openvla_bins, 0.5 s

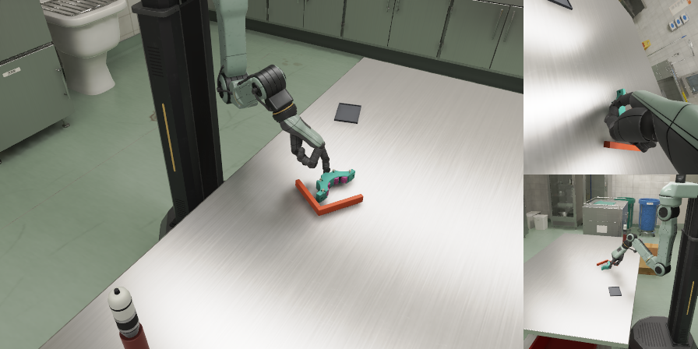R 105 -6 1204, -15 93 33, 99 15 3, 0, tips 41 93 114, 37 132 145, 7 49 77, -13 45 70. Base. Camera 1542, -1 -78 -63

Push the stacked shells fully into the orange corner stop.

128 134 120 128 128 128 0 128 128 128 128 128 128 128 128 128 128 128 128 128 128 128
